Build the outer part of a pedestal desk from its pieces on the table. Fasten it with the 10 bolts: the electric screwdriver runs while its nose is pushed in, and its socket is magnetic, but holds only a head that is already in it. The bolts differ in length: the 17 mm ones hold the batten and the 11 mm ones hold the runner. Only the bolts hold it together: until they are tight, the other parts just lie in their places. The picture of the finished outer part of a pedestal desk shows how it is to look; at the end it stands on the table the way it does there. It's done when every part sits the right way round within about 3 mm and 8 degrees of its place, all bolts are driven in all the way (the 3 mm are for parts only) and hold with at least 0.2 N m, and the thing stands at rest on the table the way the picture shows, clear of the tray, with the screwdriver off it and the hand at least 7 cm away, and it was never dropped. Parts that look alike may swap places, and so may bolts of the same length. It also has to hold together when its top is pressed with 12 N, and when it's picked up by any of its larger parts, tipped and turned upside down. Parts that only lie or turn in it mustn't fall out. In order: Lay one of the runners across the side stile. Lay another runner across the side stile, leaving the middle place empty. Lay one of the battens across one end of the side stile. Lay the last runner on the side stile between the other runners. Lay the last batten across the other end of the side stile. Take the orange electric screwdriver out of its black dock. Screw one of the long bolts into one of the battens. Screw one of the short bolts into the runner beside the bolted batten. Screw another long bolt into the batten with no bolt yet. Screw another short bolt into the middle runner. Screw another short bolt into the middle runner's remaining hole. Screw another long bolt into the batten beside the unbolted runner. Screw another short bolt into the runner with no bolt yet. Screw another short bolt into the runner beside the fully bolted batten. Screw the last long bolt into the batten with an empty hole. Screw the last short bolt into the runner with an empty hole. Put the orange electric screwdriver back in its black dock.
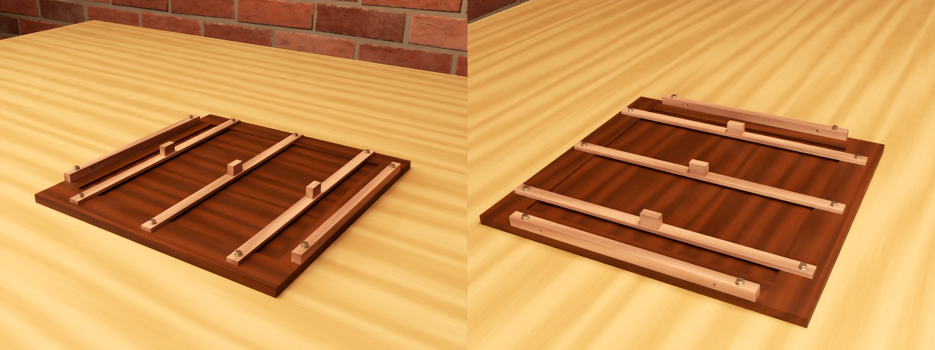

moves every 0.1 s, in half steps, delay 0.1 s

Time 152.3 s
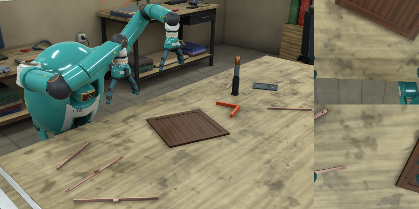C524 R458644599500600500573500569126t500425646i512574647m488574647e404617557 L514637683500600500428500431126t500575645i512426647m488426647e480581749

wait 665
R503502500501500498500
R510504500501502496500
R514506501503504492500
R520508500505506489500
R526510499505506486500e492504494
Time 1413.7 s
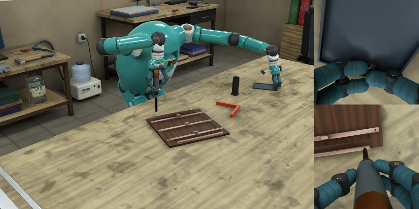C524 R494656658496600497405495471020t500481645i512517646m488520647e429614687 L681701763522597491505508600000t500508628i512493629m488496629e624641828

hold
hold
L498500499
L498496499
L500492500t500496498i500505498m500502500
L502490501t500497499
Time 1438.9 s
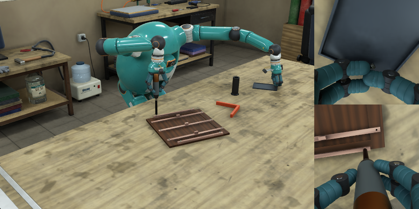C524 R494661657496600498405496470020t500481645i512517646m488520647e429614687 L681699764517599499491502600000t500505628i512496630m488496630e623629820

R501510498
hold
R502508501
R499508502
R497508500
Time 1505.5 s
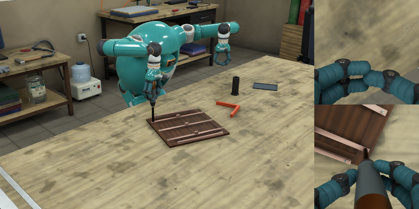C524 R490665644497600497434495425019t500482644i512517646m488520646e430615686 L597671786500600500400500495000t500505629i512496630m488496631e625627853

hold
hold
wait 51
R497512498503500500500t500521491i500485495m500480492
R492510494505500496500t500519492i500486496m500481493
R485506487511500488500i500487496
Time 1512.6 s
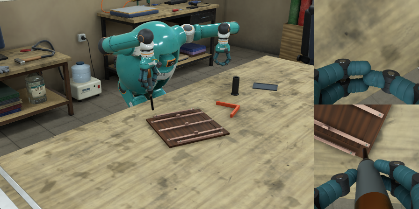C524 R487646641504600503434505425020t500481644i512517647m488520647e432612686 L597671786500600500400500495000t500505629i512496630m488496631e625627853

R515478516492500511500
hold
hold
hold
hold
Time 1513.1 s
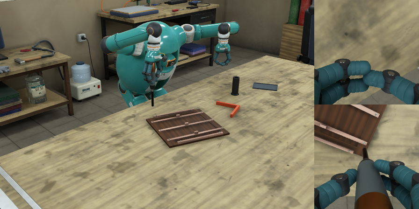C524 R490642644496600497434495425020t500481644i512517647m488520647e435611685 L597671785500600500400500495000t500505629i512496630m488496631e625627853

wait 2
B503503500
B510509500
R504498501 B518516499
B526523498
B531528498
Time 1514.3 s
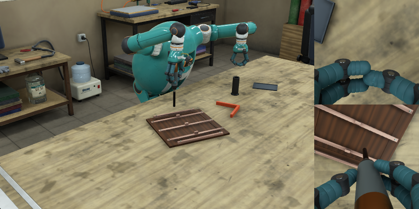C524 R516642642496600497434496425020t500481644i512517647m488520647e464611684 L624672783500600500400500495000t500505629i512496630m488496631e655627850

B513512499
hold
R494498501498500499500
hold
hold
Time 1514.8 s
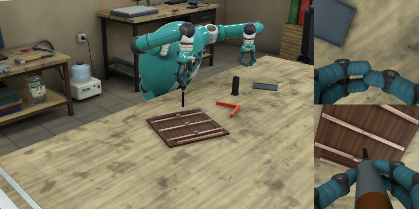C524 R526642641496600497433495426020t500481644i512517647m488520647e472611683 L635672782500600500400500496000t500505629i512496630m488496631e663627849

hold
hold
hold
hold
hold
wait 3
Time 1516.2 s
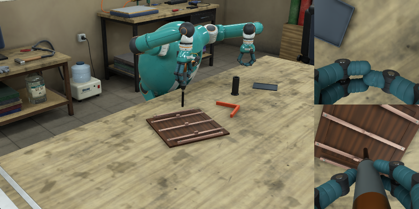C524 R527642642497600497434495425020t500481645i512517646m488520647e472611683 L635672782500600500400500496000t500505629i512496630m488496631e663627849

R540486547500490500500
R554480562500488500500
R563476570500486500500
R566476575500484500500e538480495
R568476577501484498500e539466501
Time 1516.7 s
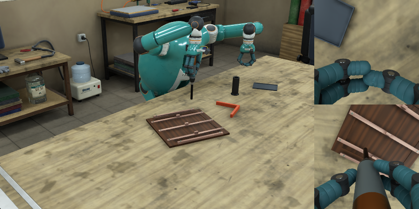C524 R541638657497600496443495418020t500481645i512517646m488520647e477610682 L635672782500600500400500496000t500505629i512496630m488496631e663627849

R567476578503484500500e542464503
R565480577502484501500e546468501
R564484576500484500500e546466504
R564486576501484498500
R565486574501484498500e556472508
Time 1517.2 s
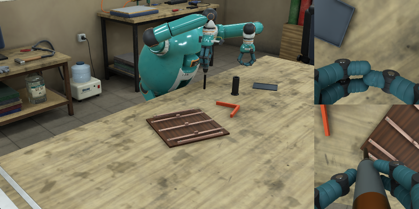C524 R559633678497600496456495410020t500481645i512517646m488519647e489601682 L635672781500600500400500496000t500505629i512496630m488496631e663626849

R567484571500484500500e559466513
R565488574500486500500
R566490580501486498500
R566494580501484498500e573482518
R567496578500484500500
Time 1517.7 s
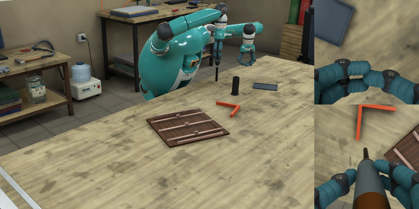C524 R577630699499600496469495405020t500481645i512517646m488519647e507594685 L635671782500600500400500496000t500505629i512496630m488496631e663627849

R565498574500484500500
R564498576501484498500
R562500577501484498500e570486536
R565500581500484500500
R565500581500484500500
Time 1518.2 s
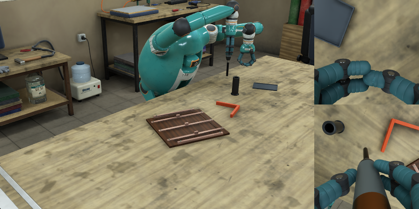C524 R595630720499600496484495401020t500481645i512517646m488519647e527591693 L635672782500600500400500496000t500505629i512496630m488496631e663627849

R566502580500486500500
R558502567501488498500
R544504554501488498500
R527510532m500484494
R512514514
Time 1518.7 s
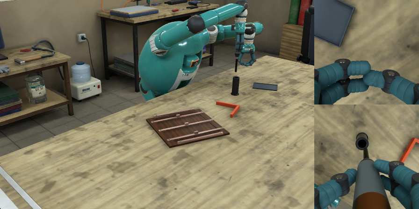C524 R611631738499600496497496400020t500481645i512517646m488519647e546590706 L635672782500600500400500496000t500505629i512496630m488496631e663627849

R503510502500498500500
hold
hold
hold
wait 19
R500502500
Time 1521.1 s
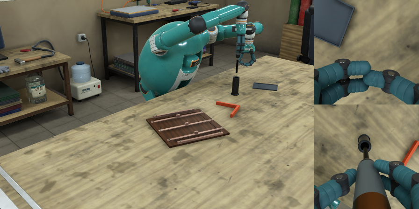C524 R611633739499600496498496400020t500481645i512517646m488520647e548591706 L635672782500600500400500496000t500505629i512496630m488496631e663627849

R500510500
R501518498e498502496
R503526500
R500530500
R500532500
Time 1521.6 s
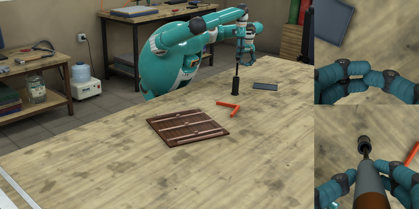C524 R612638739499600496498496400020t500481645i512517646m488520647e548592706 L635671782500600500400500496000t500505629i512496630m488496631e663626849

R503534500
R502540501501500498500
R502548501
R499556502
R497562500
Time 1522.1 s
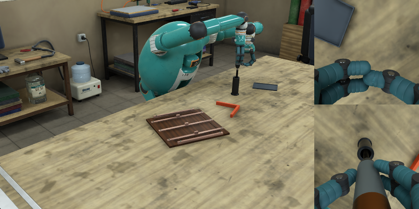C524 R612650739500600496498496400020t500481645i512517646m488520647e549597703 L635672782500600500400500496000t500505629i512496630m488496631e663627849

R498560499
R498552499
R500538500e502512497
R502520501
hold
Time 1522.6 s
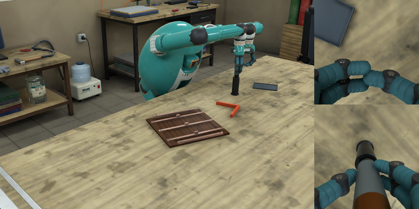C524 R612664739500600496498496400020t500481645i512517646m488520647e550604700 L635672782500600500400500496000t500505629i512496630m488496631e663627849

hold
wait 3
R500500500
R500504500
R500508500
R498506499
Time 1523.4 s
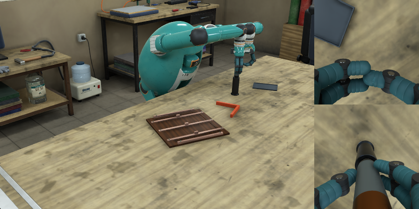C524 R612665739500600496498496400020t500481645i512517646m488519646e550605700 L635671782500600500400500496000t500505629i512496630m488496631e663627849

R498506499
R500498500
Rt500518493
hold
hold
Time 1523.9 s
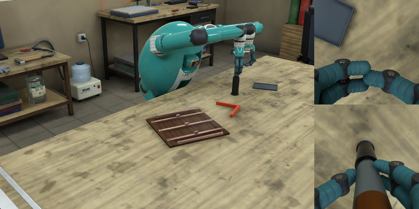C524 R612665739500600496498496400020t500481645i512517646m488519646e550605700 L635672782500600500400500496000t500505629i512496630m488496631e663627849

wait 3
Rt500510496i500494498m500491497
Rt500501500i500499500m500499500
Rt500499500i500501500m500501500
R500500500t500497500i500503500m500502500
Rt500497500i500504500m500504500
Rt500493500i500509500m500507500
Rt500485500i500517500m500516500
Rt500487500m500512500
Ri500510500
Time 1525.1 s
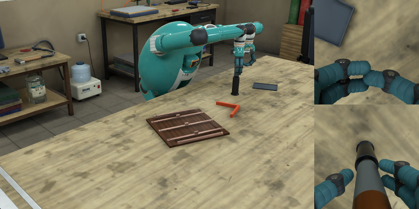C524 R612665739500600496498496400038t500472645i512526647m488528647e550605700 L635672782500600500400500496000t500505629i512496630m488496631e663627849

hold
hold
hold
R500496500
R500486500
R500468500
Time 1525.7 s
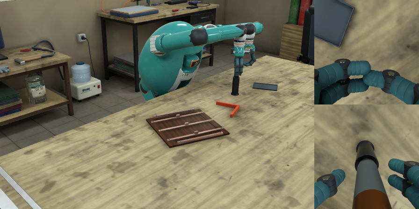C524 R612665739500600496498496400055t500463645i512536647m488536647e550605700 L635672782500600500400500496000t500505629i512496630m488496631e663627849

R501448498
R501428498
R502410501
R502406501
R503416502
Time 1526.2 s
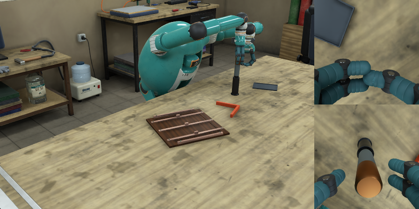C524 R612646739500600496498496400055t500463645i512536647m488536647e549598702 L635671782500600500400500496000t500505629i512496630m488496631e663627849

R503434500
R503458500
R502478501
hold
R500498500
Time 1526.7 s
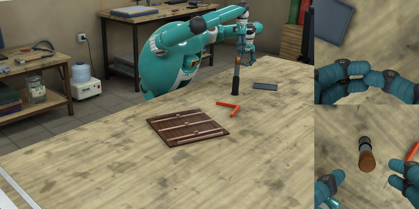C524 R613633739500600496498496400055t500463645i512536647m488536647e549591707 L635672782500600500400500496000t500505629i512496630m488496631e663627849

R500500500
hold
hold
hold
hold
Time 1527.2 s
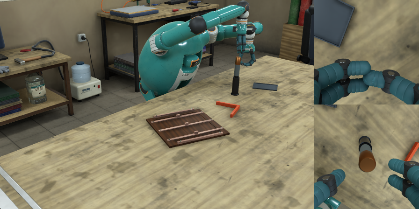C524 R613633739500600496498496400055t500463645i512536647m488536647e549591707 L635672782500600500400500496000t500505629i512496630m488496631e663627849

hold
hold
hold
hold
hold
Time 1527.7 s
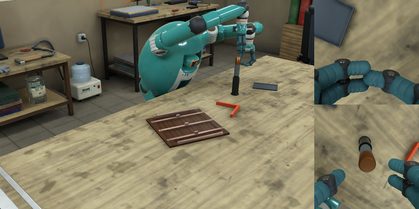C524 R613633739500600496498496400055t500463645i512536647m488536647e549591707 L635672782500600500400500496000t500505629i512496630m488496631e663627849

done
